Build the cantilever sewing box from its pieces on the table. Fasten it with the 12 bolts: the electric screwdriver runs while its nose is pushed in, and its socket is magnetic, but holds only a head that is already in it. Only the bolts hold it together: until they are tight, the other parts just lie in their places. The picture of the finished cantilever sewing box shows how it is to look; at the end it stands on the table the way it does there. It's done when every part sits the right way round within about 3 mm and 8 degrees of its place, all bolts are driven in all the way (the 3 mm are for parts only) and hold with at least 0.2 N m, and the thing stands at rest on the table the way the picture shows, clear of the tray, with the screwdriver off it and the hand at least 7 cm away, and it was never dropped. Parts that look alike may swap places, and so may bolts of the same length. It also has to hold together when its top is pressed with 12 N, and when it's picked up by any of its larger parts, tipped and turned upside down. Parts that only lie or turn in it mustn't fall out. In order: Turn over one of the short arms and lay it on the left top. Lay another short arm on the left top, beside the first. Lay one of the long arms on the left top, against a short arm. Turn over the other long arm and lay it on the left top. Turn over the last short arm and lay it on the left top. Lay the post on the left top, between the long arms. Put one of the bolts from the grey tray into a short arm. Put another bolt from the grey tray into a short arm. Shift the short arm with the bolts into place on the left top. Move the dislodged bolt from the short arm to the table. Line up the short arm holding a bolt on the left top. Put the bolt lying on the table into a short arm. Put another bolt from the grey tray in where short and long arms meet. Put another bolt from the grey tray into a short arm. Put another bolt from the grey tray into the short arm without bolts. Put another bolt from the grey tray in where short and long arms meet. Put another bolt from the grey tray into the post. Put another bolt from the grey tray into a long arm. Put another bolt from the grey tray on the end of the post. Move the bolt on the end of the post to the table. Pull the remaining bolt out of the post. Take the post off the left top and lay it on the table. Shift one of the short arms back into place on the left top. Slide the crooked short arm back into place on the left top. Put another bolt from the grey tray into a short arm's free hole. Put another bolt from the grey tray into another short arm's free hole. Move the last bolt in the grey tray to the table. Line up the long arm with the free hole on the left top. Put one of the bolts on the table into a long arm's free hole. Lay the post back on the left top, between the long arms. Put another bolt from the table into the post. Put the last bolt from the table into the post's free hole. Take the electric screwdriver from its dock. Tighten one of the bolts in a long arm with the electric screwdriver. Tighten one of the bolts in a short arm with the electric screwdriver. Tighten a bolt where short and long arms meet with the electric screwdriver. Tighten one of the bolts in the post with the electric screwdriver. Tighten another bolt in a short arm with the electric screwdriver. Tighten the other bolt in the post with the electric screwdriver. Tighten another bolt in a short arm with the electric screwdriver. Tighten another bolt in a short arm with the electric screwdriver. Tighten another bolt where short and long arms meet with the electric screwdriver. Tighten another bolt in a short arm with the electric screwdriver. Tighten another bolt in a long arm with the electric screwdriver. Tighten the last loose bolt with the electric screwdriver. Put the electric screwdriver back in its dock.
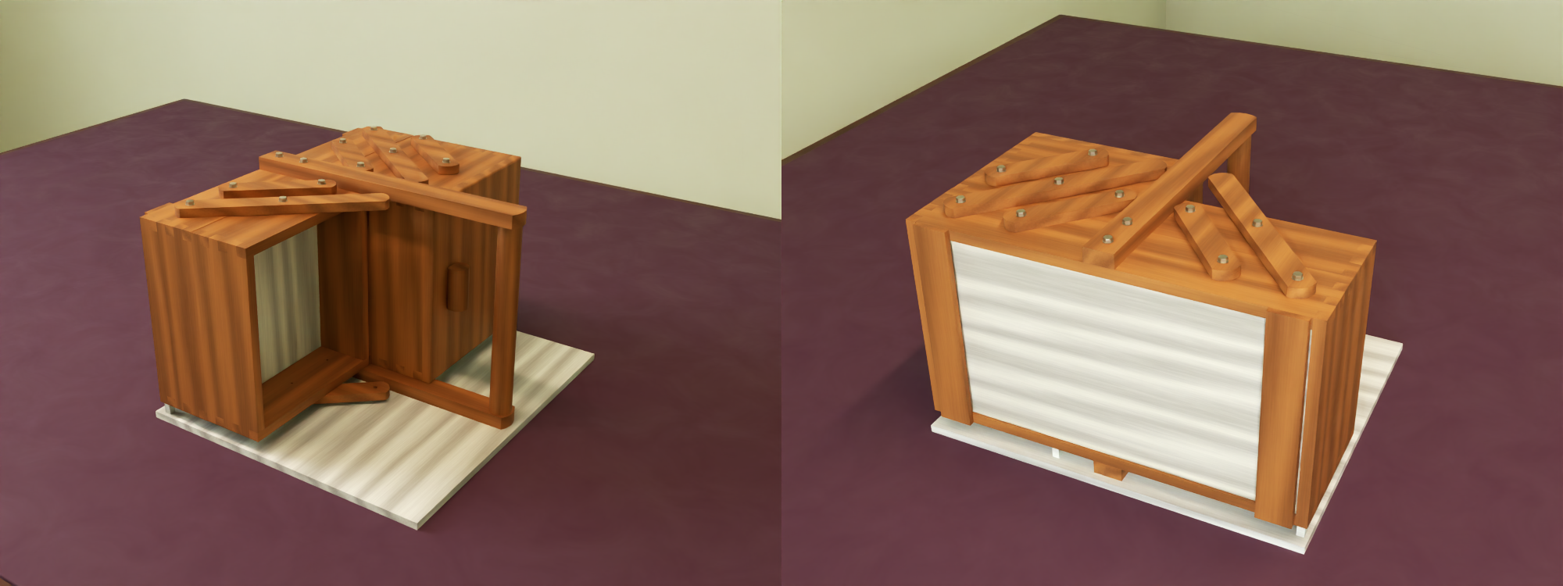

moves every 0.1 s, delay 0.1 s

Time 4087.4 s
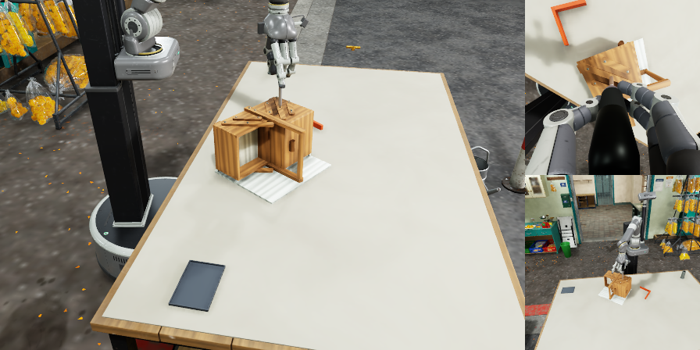C533 R514634602500600497542498409017t500477675i530516677m500518677r470595676e442541668

hold
hold
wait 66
R499501500
R499502500
R499503500
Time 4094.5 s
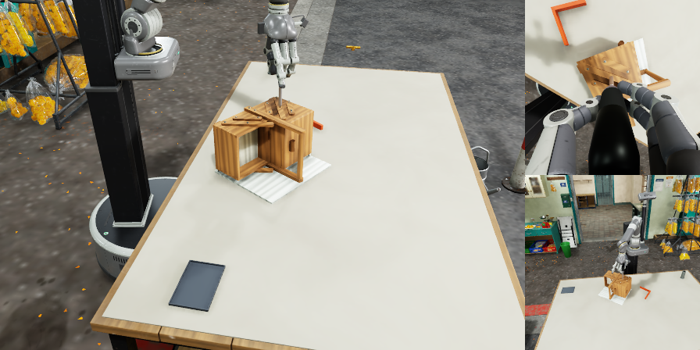C533 R514634602500600497542498409017t500477675i530516677m500518677r470595676e442541668

R499504500
hold
R499503501
R499504500
R500503500
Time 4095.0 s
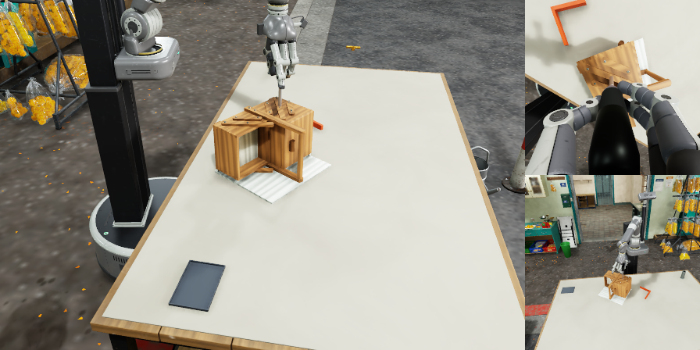C533 R513635602500600497542498409017t500477675i530516677m500518677r470595676e442541668

hold
R500504500
hold
hold
R500504500
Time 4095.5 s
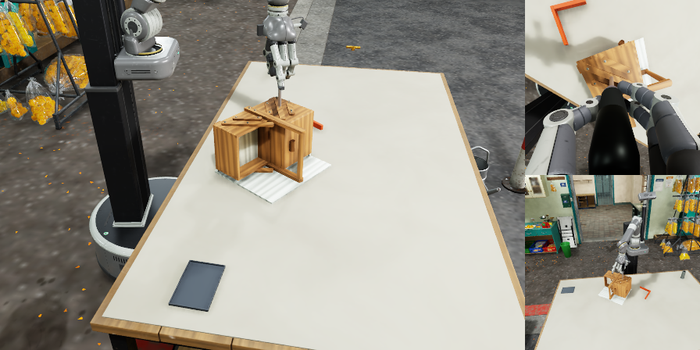C533 R513636602500600497542498409017t500477675i530516677m500518677r470595676e442541668

Rt500522491
hold
hold
R500504501
hold
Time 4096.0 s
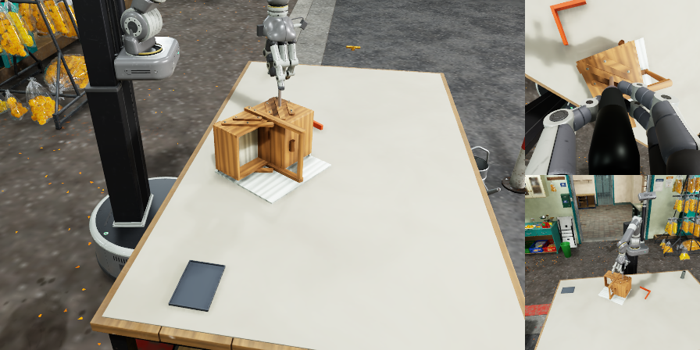C533 R513636602500600497542498409017t500477675i530516677m500518677r470595676e442541668

R500504500
hold
hold
R501504500
hold
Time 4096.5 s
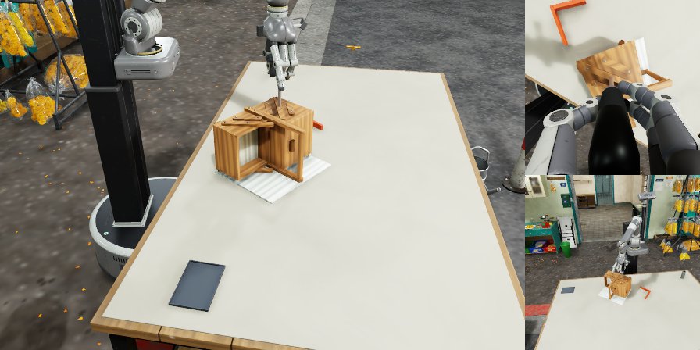C533 R513636602500600497542497409017t500477675i530516677m500518677r470595676e442541668

R500505501
hold
hold
hold
hold
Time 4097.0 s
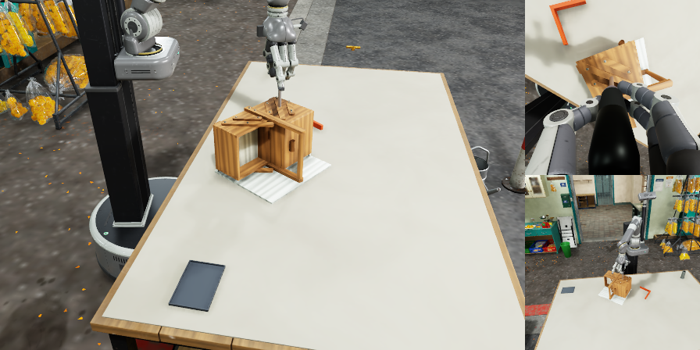C533 R513636602500600497542497409017t500477675i530516677m500518677r470595676e442541668

hold
hold
hold
R500504500
hold
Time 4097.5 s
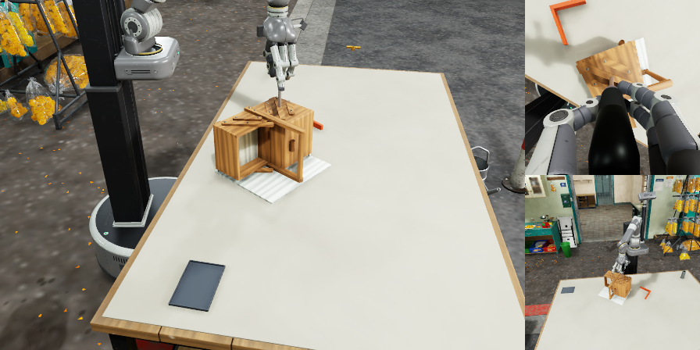C533 R513637602500600497542497409017t500477675i530516677m500518677r470595676e442541668

R500505500
hold
Ri500482493
hold
hold
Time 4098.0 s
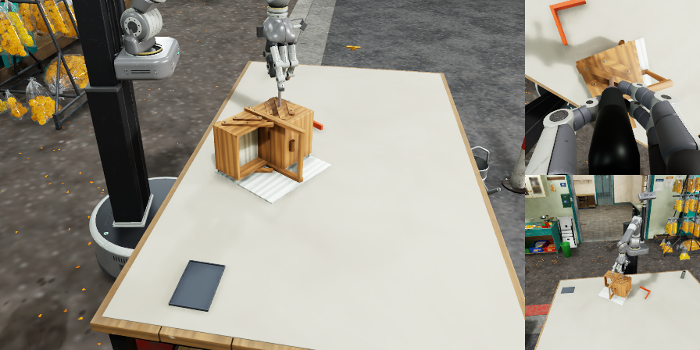C533 R513637602500600497542497409017t500477675i530516677m500518677r470595676e442541668

hold
hold
hold
hold
hold
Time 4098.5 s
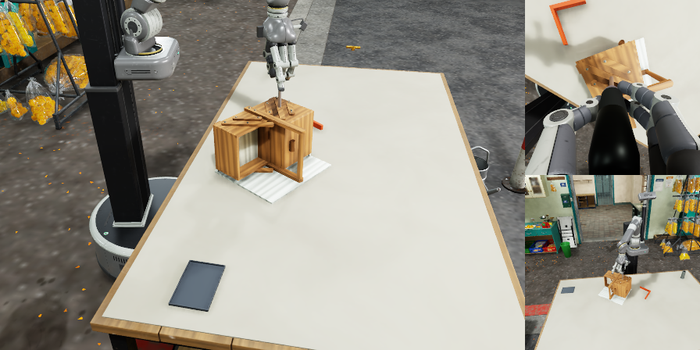C533 R513637602500600497542497409017t500477675i530516677m500518677r470595676e442541668

R501505501
hold
R500504500
R500504500
hold
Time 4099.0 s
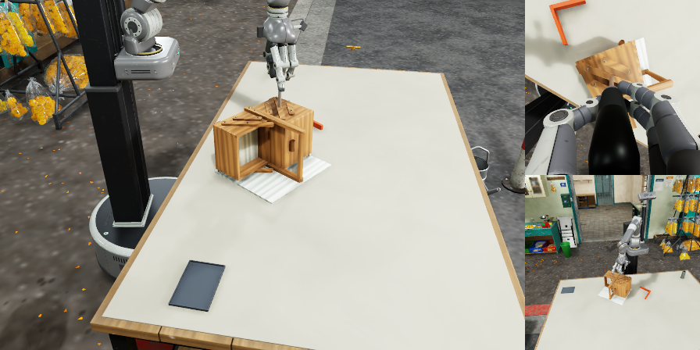C533 R513637602500600497542497409017t500477675i530516677m500518677r470595676e442542668

R500505500
hold
hold
hold
hold
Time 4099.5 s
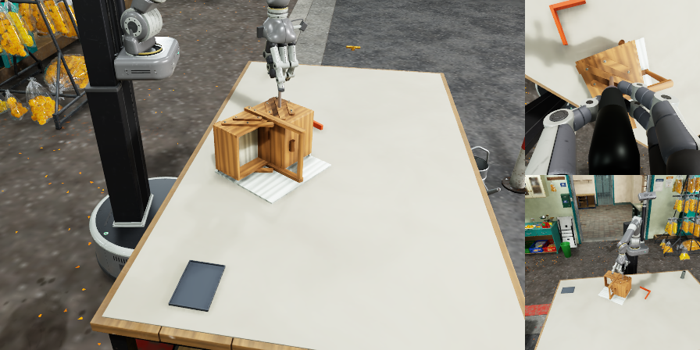C533 R513637602500600497542498409017t500477675i530516677m500518677r470595676e442542668

R500505501
hold
hold
hold
hold
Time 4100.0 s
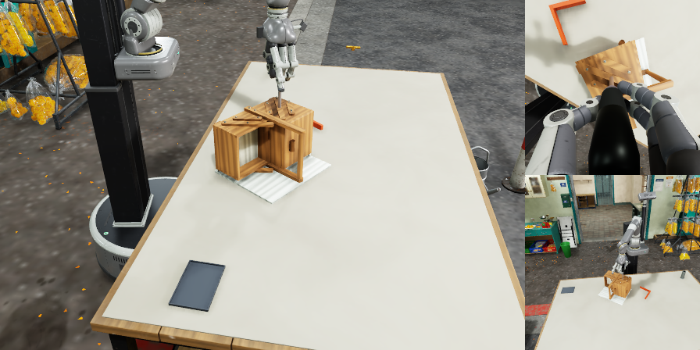C533 R513637602500600497542497409017t500477675i530517677m500518677r470595676e442542668

R501505500
hold
hold
hold
hold
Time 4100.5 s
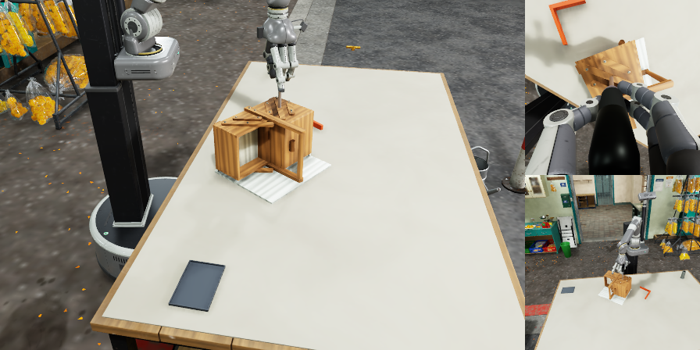C533 R513638602500600497542498409017t500477675i530516677m500518677r470595676e443542668

hold
hold
hold
hold
hold
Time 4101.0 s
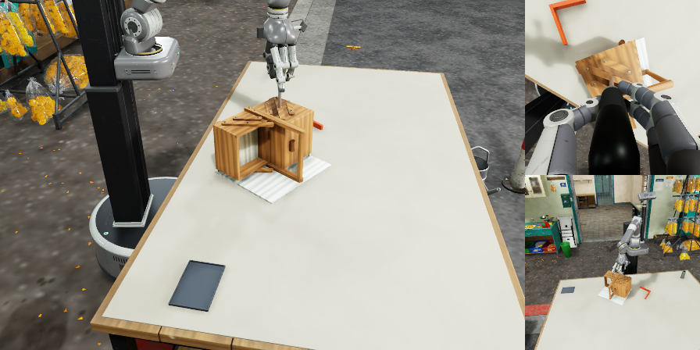C533 R513638602500600497542498409017t500477675i530516678m500518677r470595676e443542668

hold
hold
hold
hold
R500505501
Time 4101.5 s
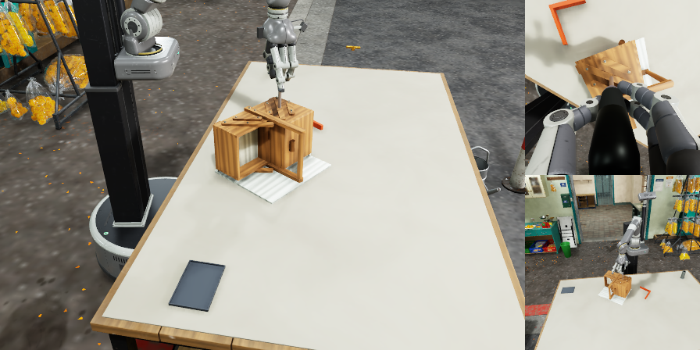C533 R513638602500600497542498409017t500477675i530516678m500518677r470595676e443542668

hold
hold
hold
hold
hold
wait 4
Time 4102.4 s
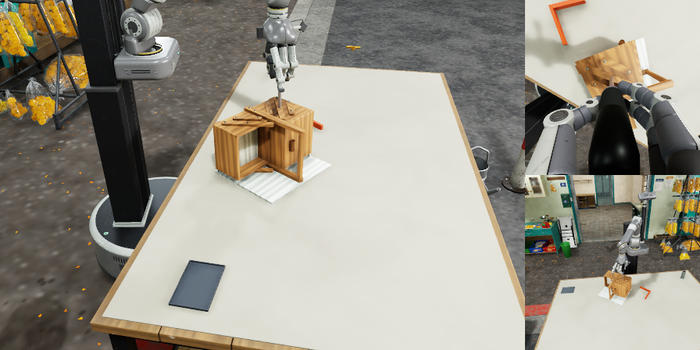C533 R513638602500600497542497409017t500477675i530516678m500518677r470595676e442542668

hold
hold
hold
hold
hold
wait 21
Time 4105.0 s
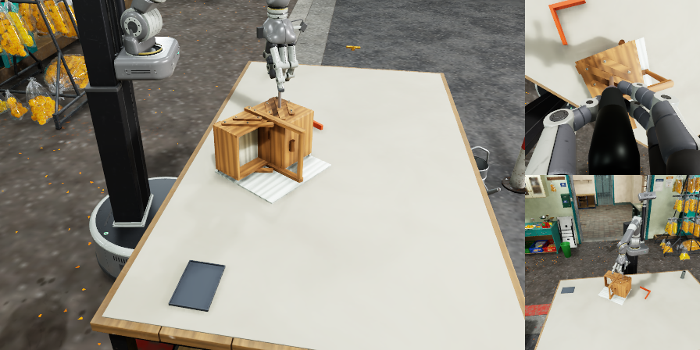C533 R513638602500600497542497409017t500477675i530516678m500518677r470595676e442542668

hold
hold
hold
hold
hold
hold
hold
hold
hold
hold
hold
hold
Ri500481492
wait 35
R500504500
R500503500
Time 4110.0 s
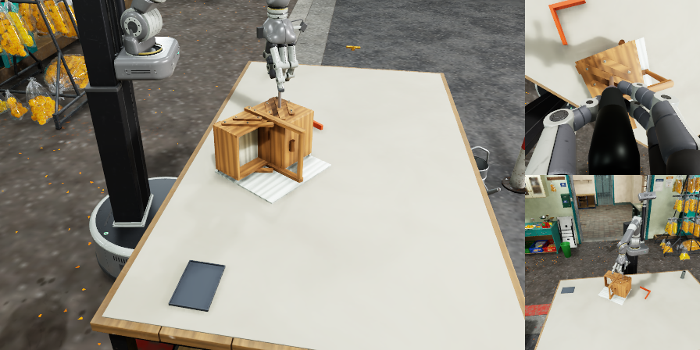C533 R513638602500600497542497409017t500477675i530516678m500518677r470595676e442542668

R500500500
R500495500
R500491501
R501487500
R504484496
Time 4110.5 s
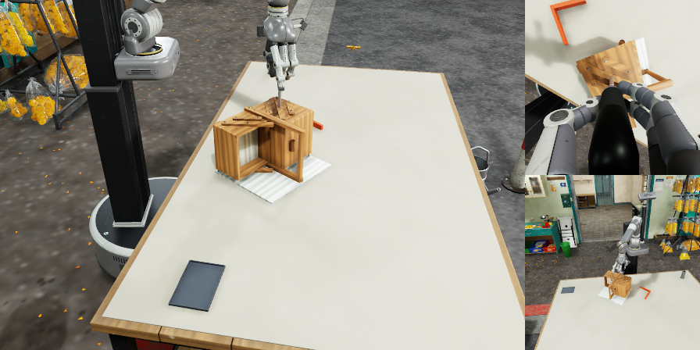C533 R513636602500600497542498409017t500477675i530517678m500518677r470595676e442541668

R509489490
R516496483
R518499480500499501500
R514501485
R509502491500500500500
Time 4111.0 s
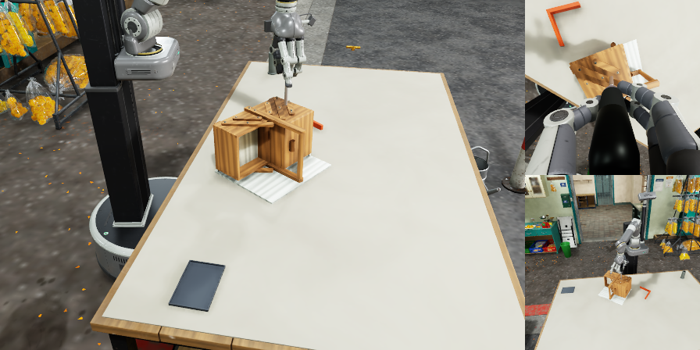C533 R519632595498600497542498409017t500477675i530516678m500518677r470595676e448547663

R505501496
hold
hold
hold
R499499500
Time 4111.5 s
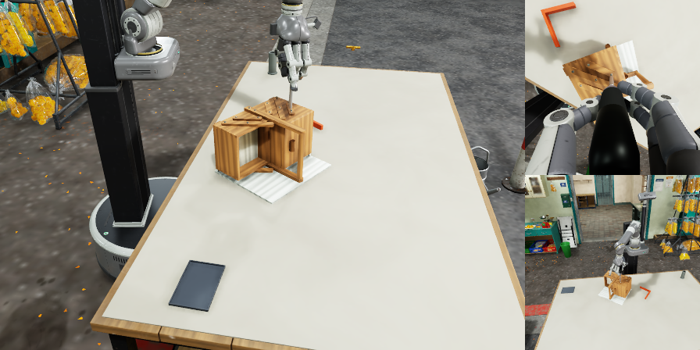C533 R522633593498600497542498409017t500477675i530516678m500518677r470595676e451550661

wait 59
Rm500486495
hold
hold
hold
Ri500482493m500485494
R502499501
R504500503i500482492
R504502503
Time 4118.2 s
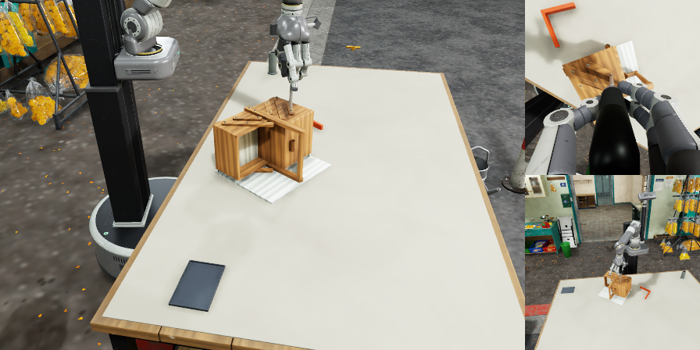C533 R523633593498600497542498409017t500477675i530517678m500518677r470595676e451550661

R502502501
R500501500
hold
hold
hold
hold
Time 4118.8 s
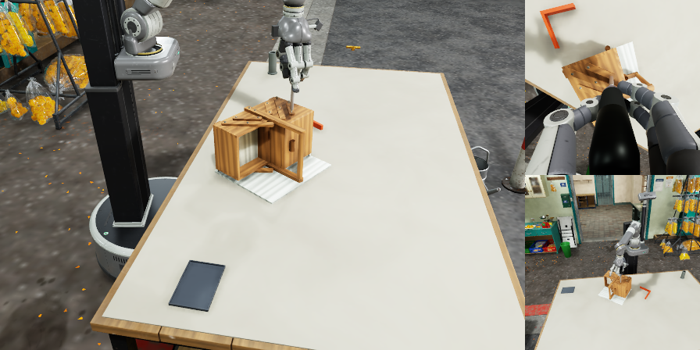C533 R523634593498600497542498409017t500477675i530517678m500518677r470595676e451551661

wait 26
R499499501
R499500501
hold
R500500500
R500500500
hold
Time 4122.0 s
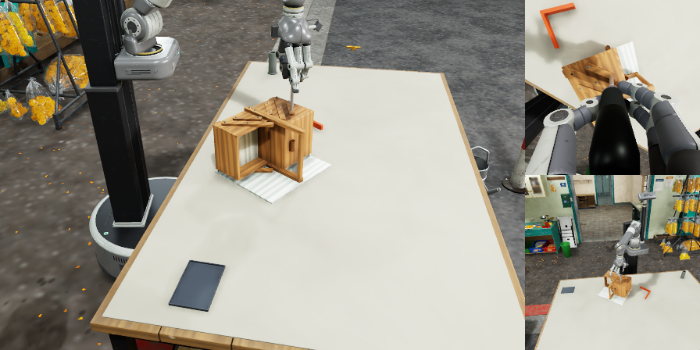C533 R523635593498600497542498409017t500477675i530517678m500518677r470595676e451550661

hold
R501499500
hold
R501499500
hold
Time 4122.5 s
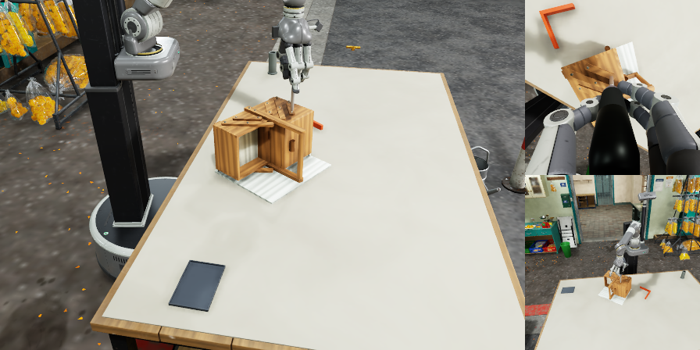C533 R524635593498600497542498409017t500477675i530517678m500518677r470595676e452551661

R501499500
hold
hold
hold
hold
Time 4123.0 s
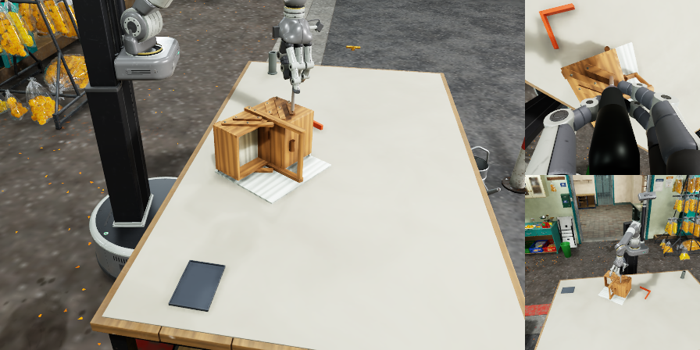C533 R524635593498600497542498409017t500477675i530517678m500518677r470595676e452551661

hold
hold
hold
hold
hold
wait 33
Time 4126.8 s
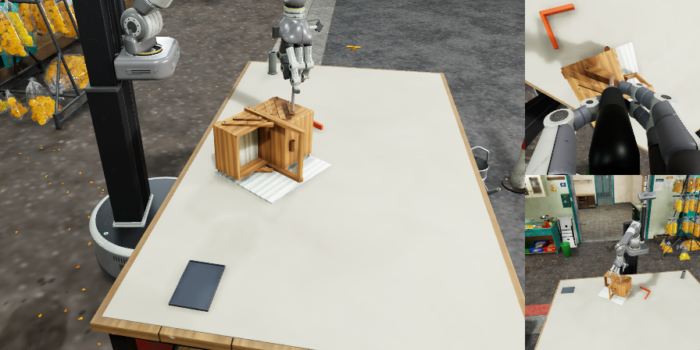C533 R524635593498600497542498409017t500477675i530517678m500518677r470595676e452551661

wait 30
R500501500
R499504499
R499506499
R500506500
R500505500
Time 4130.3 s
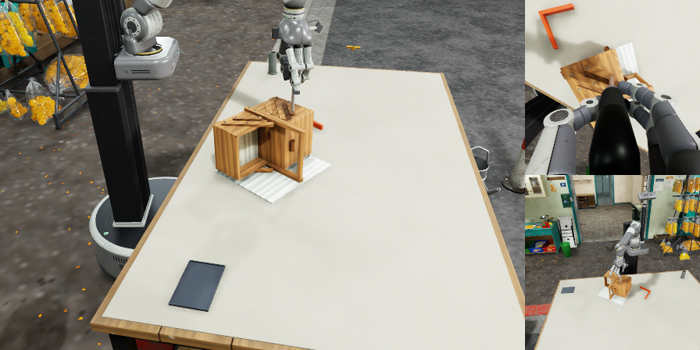C533 R524636593499600497542498409017t500477675i530516678m500518677r470595676e452551660

hold
R500505500
R500506500
hold
R500506500
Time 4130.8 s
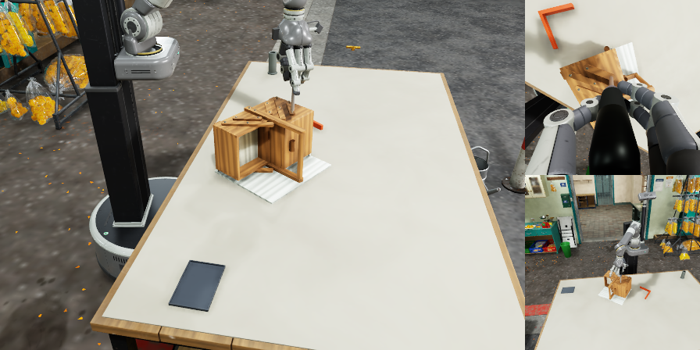C533 R524636593499600497542498409017t500477675i530516678m500518677r470595676e452551660

hold
R500506500
R500507500
hold
hold
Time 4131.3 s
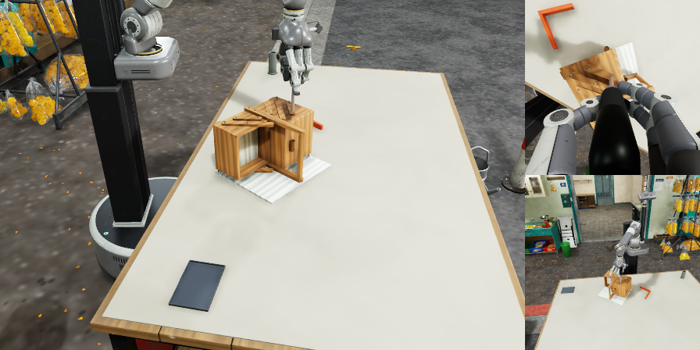C533 R524636593499600497542498409017t500477675i530516678m500518677r470595676e452551660

hold
R500507500
hold
hold
hold
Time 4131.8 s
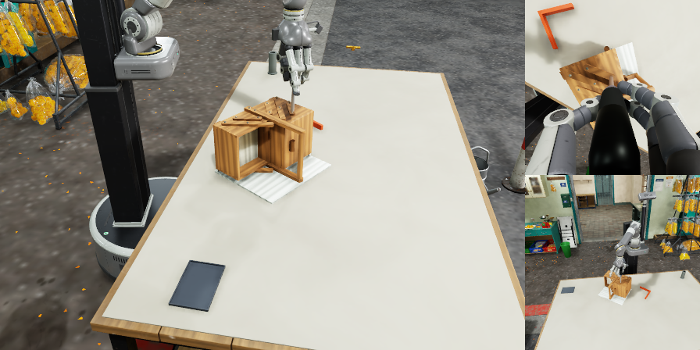C533 R524636593499600497542498409017t500477675i530516678m500518677r470595676e452551660

hold
hold
hold
hold
hold
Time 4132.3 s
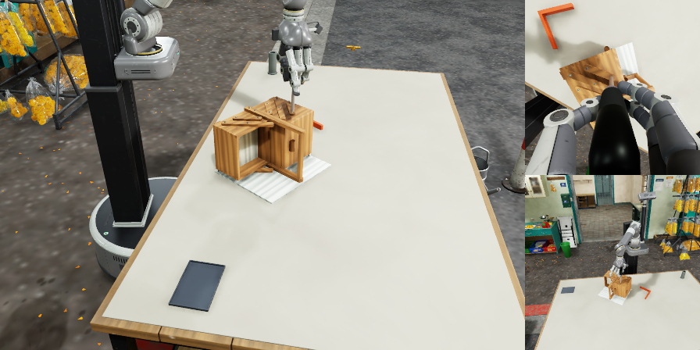C533 R524637593499600497542498409017t500477675i530516678m500518677r470595676e452551660

hold
R500507500
hold
R500506500
hold
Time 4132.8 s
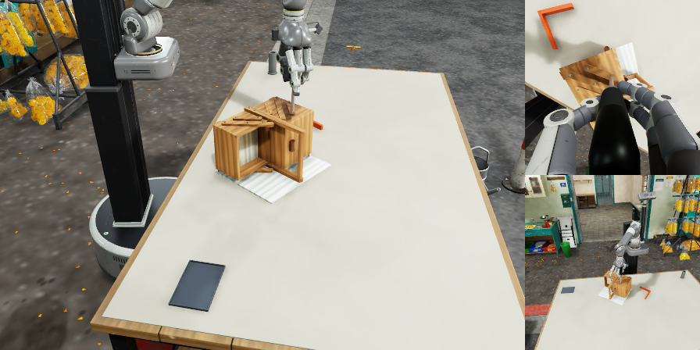C533 R524637593499600497542498409017t500477675i530516678m500517677r470595676e452551660

hold
R500507500
hold
hold
hold
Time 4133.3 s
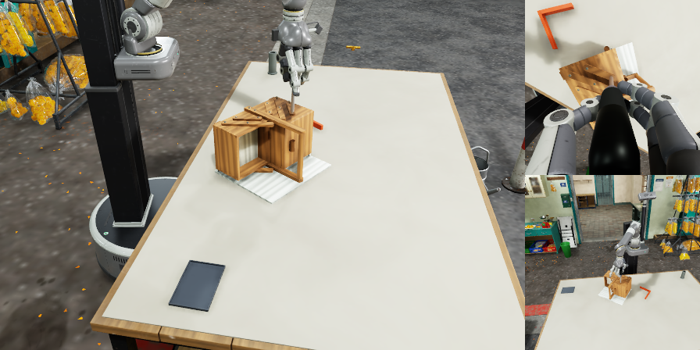C533 R524637593499600497542498409017t500477675i530516678m500517677r470595676e452551660

hold
hold
hold
hold
hold
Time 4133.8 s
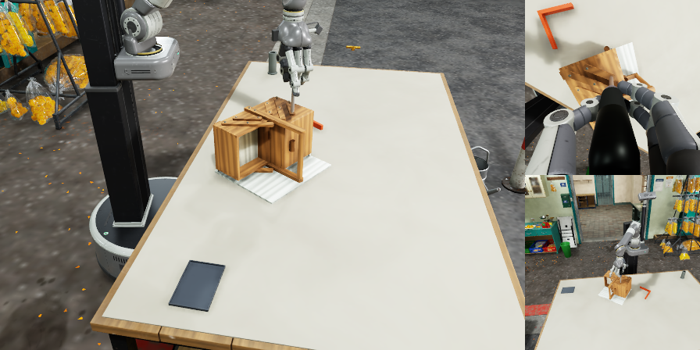C533 R524637593499600497542498409017t500477675i530516678m500517677r470595676e452551660

hold
hold
R500506500
hold
R500507500i500482493
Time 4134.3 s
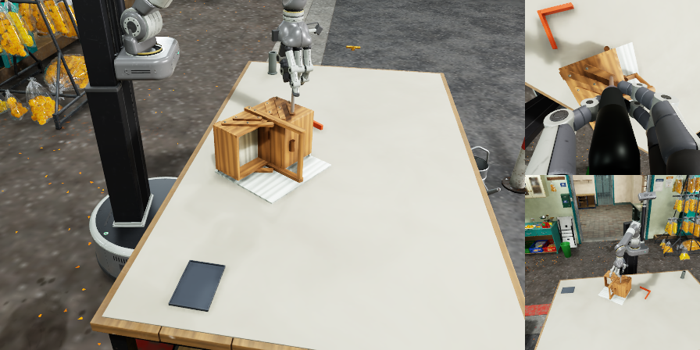C533 R524637593499600497542498409017t500477675i530516678m500517677r470595676e452551660

hold
R501506500
hold
R500506500t500522490
hold
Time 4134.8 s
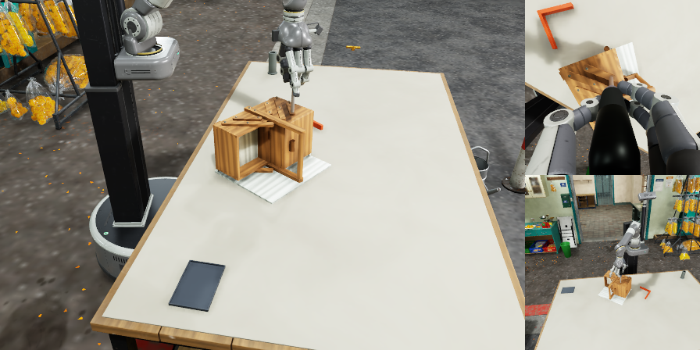C533 R524637593499600497542498409017t500477675i530516678m500517677r470595676e452551660

hold
hold
R500506500
hold
hold
